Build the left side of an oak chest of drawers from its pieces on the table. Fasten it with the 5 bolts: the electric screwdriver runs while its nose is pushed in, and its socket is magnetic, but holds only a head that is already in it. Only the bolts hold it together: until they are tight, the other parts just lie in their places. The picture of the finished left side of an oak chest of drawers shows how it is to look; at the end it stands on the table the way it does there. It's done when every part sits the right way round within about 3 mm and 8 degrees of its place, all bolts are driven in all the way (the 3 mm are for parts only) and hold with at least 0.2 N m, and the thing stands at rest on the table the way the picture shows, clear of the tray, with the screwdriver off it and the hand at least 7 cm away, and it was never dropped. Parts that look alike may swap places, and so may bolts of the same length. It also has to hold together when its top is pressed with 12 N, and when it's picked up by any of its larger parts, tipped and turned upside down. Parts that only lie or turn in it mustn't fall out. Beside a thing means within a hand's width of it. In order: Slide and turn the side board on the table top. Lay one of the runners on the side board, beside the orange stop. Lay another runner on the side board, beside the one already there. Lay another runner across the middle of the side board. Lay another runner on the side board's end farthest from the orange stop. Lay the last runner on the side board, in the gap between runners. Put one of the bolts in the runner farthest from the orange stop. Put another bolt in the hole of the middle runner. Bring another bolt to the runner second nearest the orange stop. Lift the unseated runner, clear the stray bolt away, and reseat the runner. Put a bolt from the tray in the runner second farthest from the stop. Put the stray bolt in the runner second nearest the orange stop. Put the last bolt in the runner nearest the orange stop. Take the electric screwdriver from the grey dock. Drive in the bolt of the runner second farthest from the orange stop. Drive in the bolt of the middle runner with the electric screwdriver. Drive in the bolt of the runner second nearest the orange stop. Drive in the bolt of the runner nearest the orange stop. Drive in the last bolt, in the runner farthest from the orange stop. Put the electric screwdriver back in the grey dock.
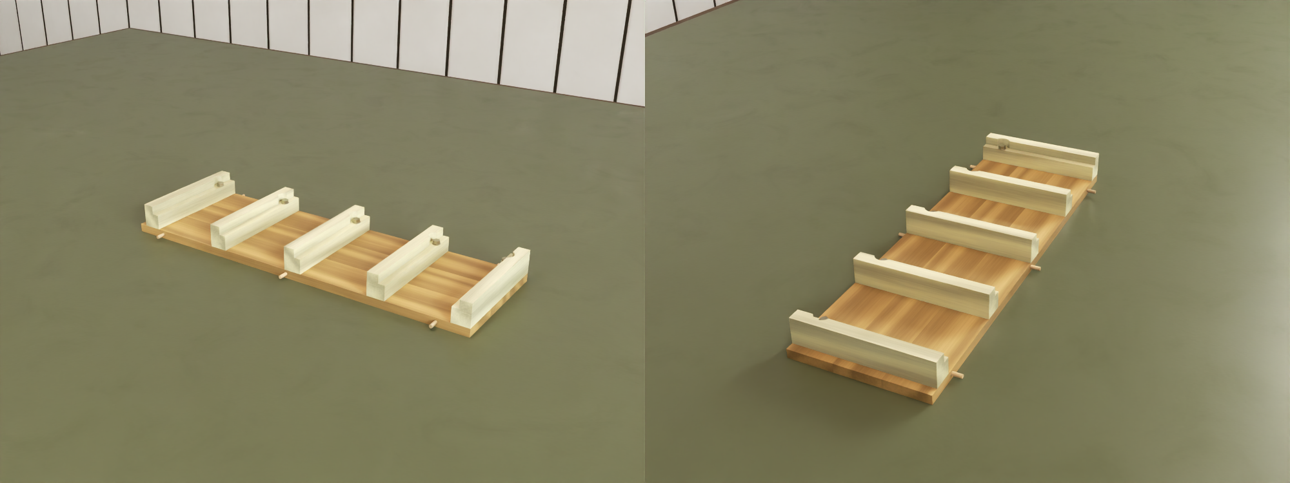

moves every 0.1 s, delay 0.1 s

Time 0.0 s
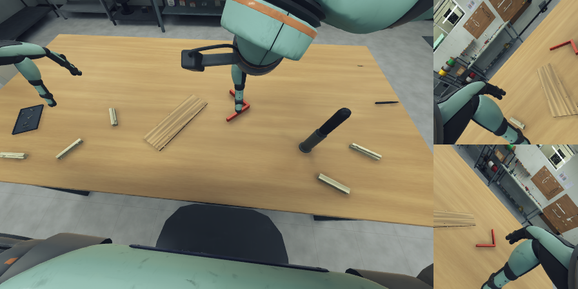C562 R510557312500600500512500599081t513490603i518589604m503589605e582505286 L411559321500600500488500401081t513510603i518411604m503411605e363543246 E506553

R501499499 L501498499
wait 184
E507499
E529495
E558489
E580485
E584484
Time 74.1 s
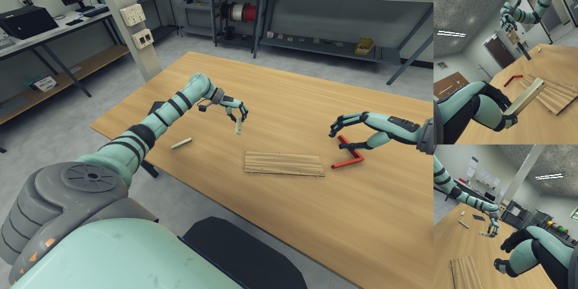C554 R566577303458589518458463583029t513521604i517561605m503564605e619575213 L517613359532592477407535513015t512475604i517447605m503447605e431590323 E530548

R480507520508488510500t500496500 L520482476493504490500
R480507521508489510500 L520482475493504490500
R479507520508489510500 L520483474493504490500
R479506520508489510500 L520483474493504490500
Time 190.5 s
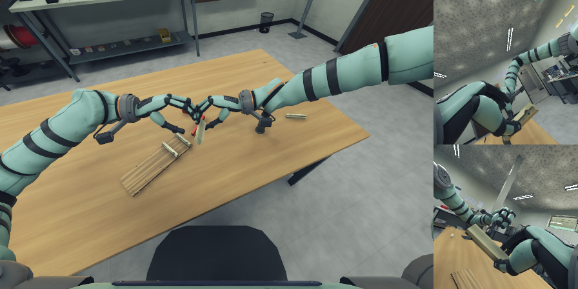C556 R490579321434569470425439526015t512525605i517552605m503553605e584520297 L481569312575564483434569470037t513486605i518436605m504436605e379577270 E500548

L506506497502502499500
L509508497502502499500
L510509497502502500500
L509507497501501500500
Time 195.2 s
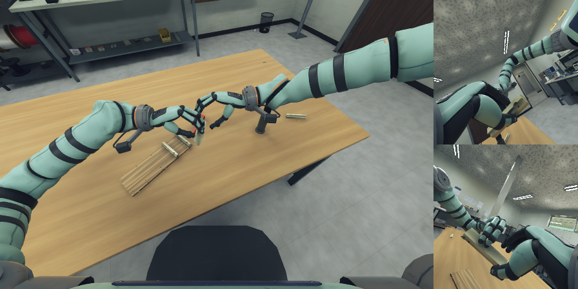C556 R494575323434569471425439526036t512515605i518563606m503564605e586517295 L487576311575564483434571475011t513473605i518450606m504449605e384584271 E500548

R511488504
R508491502
R505493501
hold
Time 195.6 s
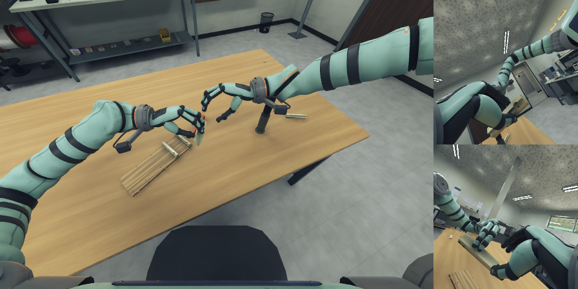C556 R497571324434569471425439526036t512515605i518563606m503564605e588515294 L487576311575564483434571475011t513473605i518450606m504449605e384584271 E500548

hold
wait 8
Lt502489497
hold
hold
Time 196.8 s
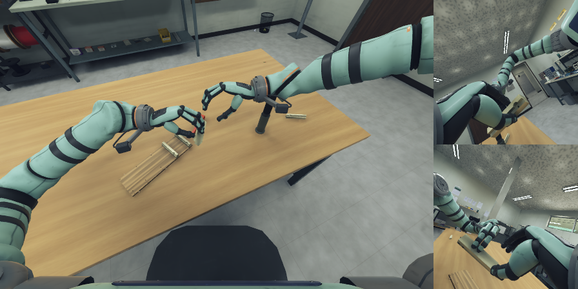C556 R497571324434569470425439526036t512515605i518563606m503564605e588514293 L487576311575564483434571475011t513473605i518450606m504449605e384584271 E500548

hold
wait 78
L499499499
L497501500500499502500
L493505500500497504500
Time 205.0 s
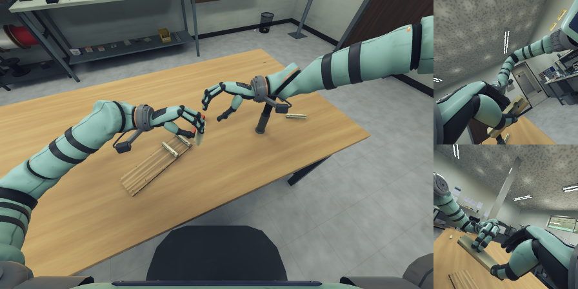C556 R497571324434569470425439526036t512515605i518563606m503564605e588514293 L486576311575564483434571475011t513473605i518451606m504449605e383584270 E500548

L489509500500495507500
L484513501500493509500
L480518502499491512500t502488497
L478520504499490513500e483473489
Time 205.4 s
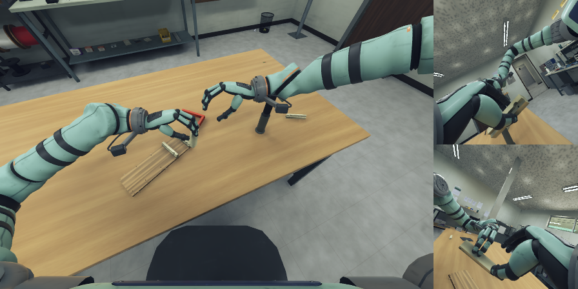C556 R497571324434569470425439526036t512515605i518563606m503564605e588514293 L481581312570571488430564470011t513473605i518451606m504449605e379580267 E500548

L478520505499490513500
L479521505499490514500t502488496
L479521504499490514500
L478520504499490514500
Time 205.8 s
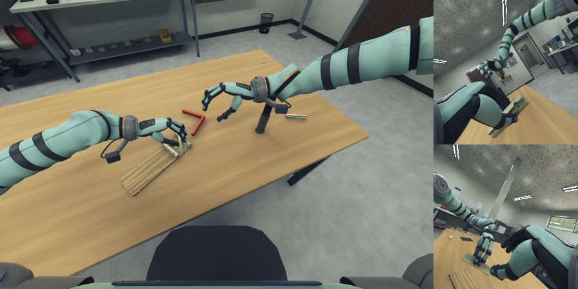C556 R497571324434569470425439526036t512515605i518563606m503564605e588515294 L471591315555583497424549458011t513473605i518450606m504449605e372568263 E500548

L477521504500490514500
L477521504500490514500
L477521504499490514500
L477521505499489515500
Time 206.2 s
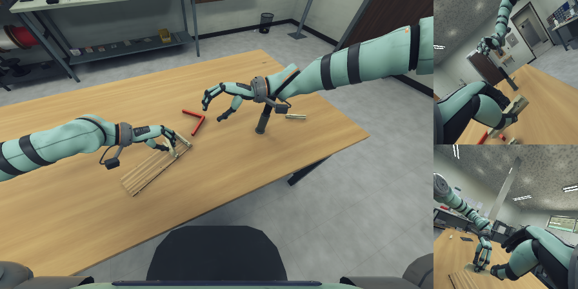C556 R497571324434569470425439526036t512515605i518563606m503564605e588515294 L460602318537593504423533446010t513473605i518450606m504449605e369560260 E500548

L477522505499489515500
L477522504499490514500
L477522504499490514500
L478523504500490514500
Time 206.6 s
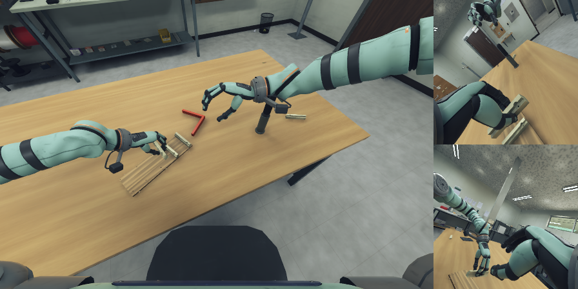C556 R497571324434569470425439526036t512515605i518563606m503564605e588515294 L449612321515599506427516433010t513473605i518450606m504449605e368558258 E500548

L481524503500491512500
L485522503499493510500
L490520502500495507500
L494516500500497504500t501489497
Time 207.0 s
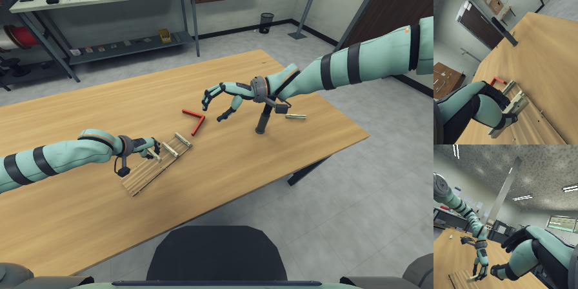C556 R497571324434569470425439526036t512515605i518563606m503564605e588515294 L440623323497600506435503424010t513473605i518450606m504449605e369563259 E500548

L498511500500499502500
L501505499
L501501499
hold
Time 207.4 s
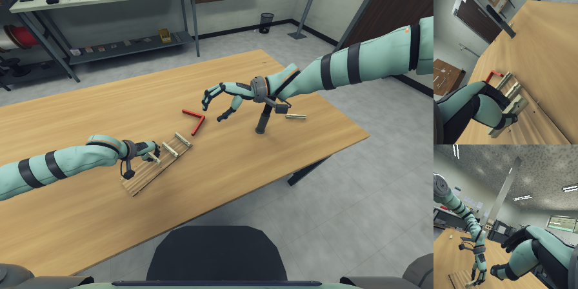C556 R497571324434569470425439526036t512515605i518563606m503564605e588515294 L438629323493600506437501422011t513473605i518450606m504449605e370567258 E500548

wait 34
L501499499
L501501499
L501504499
L501509500500501501500
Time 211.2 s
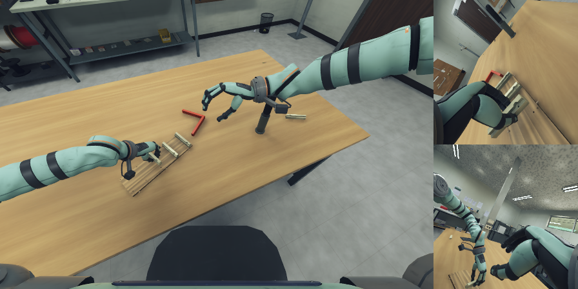C556 R497571324434569470425439526036t512515605i518563606m503564605e588515294 L438630323493600506437501422011t513473605i518450606m504449605e370568258 E500548

L501513500
L502514500
L501512500500500501500
L501509499
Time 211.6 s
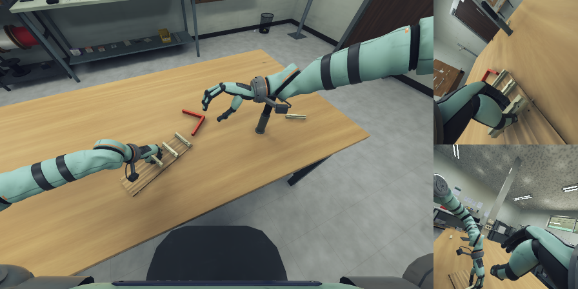C556 R497571324434569470425439526036t512515605i518563606m503564605e588515294 L438636324492600506436500423011t513473605i518450606m504449605e371572259 E500548

L501506499
L501503500500500500500
hold
hold
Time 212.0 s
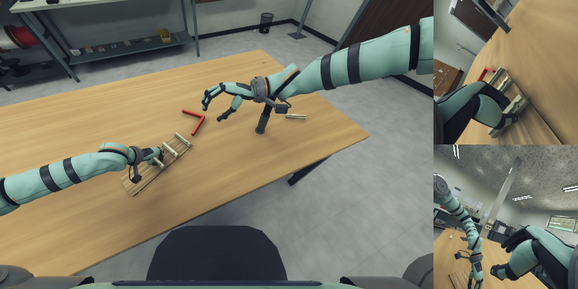C556 R497571324434569470425439526036t512515605i518563606m503564605e588515294 L438639324492599506436499423011t513473605i518450606m504449605e372574259 E500548

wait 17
L500499499
hold
L500500499
L500501498
L500502498
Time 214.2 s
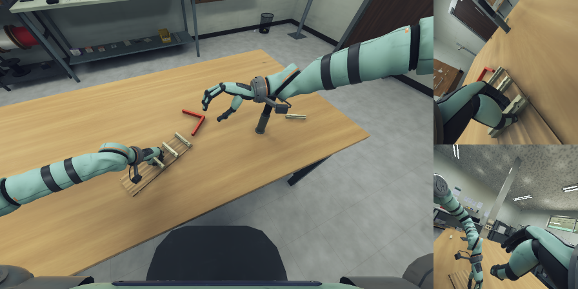C556 R497571324434569470425439526036t512515605i518563606m503564605e588515294 L438640324492599506436499423011t513473605i518450606m504449605e372574259 E500548

L500501499
L500501500
Lt500489496
hold
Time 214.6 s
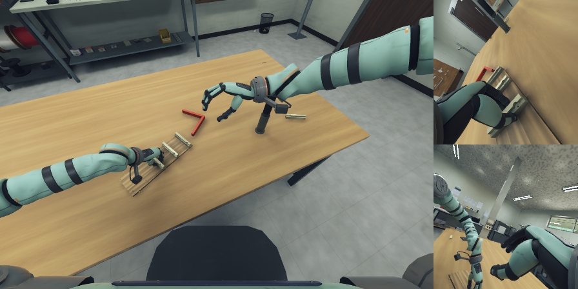C556 R497571325434569470425439526036t512515605i518563606m503564605e588515294 L438641324492599506436499423006t513470604i518453605m504450604e372575259 E500548

Lm500502500
hold
Lt501491497
Lm500502499
hold
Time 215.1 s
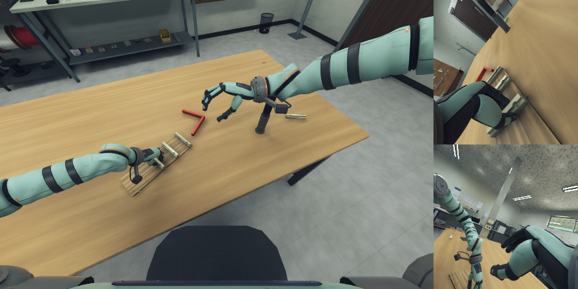C556 R497571325434569470425439526036t512515605i518563606m503564605e588515294 L438641324492599506436499423005t513470604i518453605m504451605e372575259 E500548

hold
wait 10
Lt500493498i500505498
Lt500497499i500502499m500501499
Lt500501500i500499500m500499500
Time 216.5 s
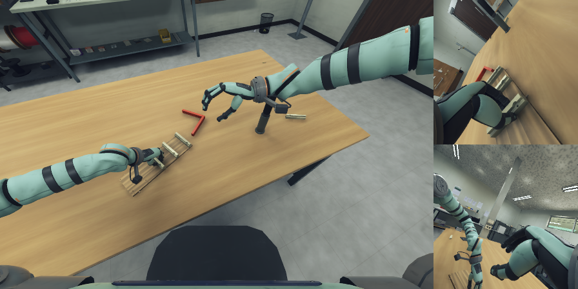C556 R497571325434569470425439526036t512515605i518563606m503564605e588515294 L438641324492599506436499423006t513470604i518453605m504451604e372575259 E500548

Lt500501500
Lt500502500i500498500m500498500
Lt500502500i500497500m500497500
Lt500505500i500494500m500494500
Lt500509500i500489500m500491501
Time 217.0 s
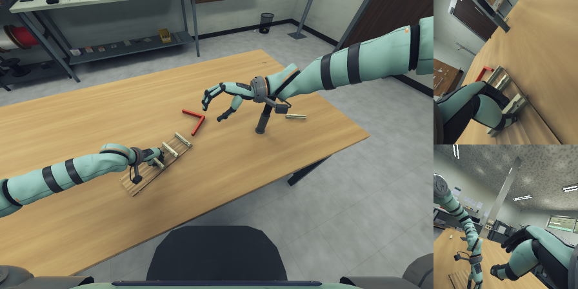C556 R497571324434569470425439526036t512515605i518563606m503564605e588515294 L438641324492599506436499423011t513473604i518450605m504448604e373575259 E500548

hold
hold
hold
hold
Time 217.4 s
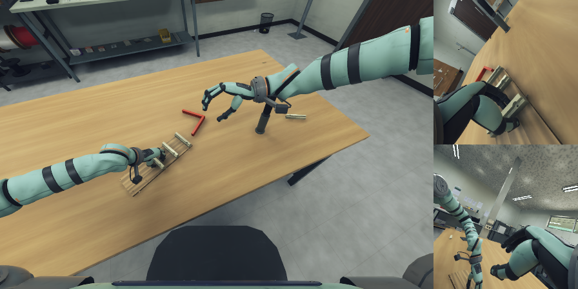C556 R497571324434569470425439526036t512515605i518563606m503564605e588515294 L438641324492599506436499423028t513481604i518441605m504440605e373575259 E500548

L501498499
L501495499
L501491499
L500485499
L500478499
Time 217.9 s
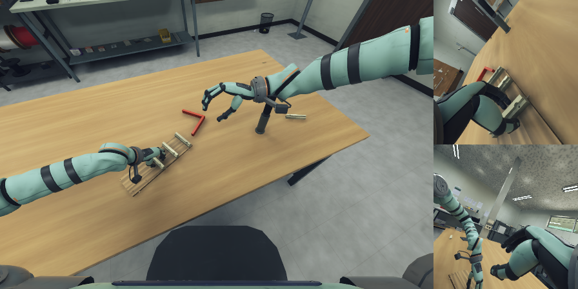C556 R497571324434569470425439526036t512515605i518563606m503564605e588515294 L438640324492599506436499423029t513481604i518440605m504440605e372574259 E500548

L501473499
L501473499
L501479499
L501486499
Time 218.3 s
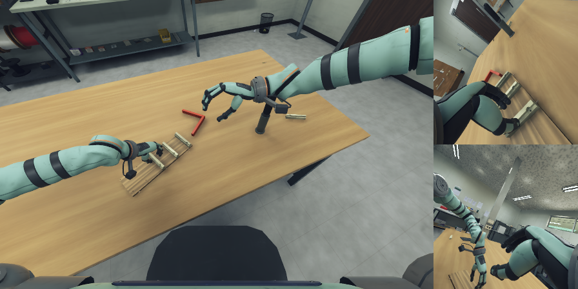C556 R497571324434569470425439526036t512515605i518563606m503564605e588515294 L438629324492599506436499423029t513481604i518440605m504440605e370567259 E500548

L501493499
hold
L500498499
hold
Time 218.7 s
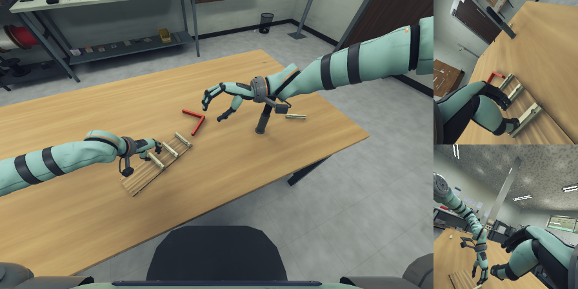C556 R497571324434569470425439526036t512515605i518563606m503564605e588515294 L438626324492599506436499423029t513481604i518440605m504440605e370565260 E500548

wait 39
R500498500501501501500
R498497502501503502500
R496496506501507502500e507509500
R495494510502511503500e513514499
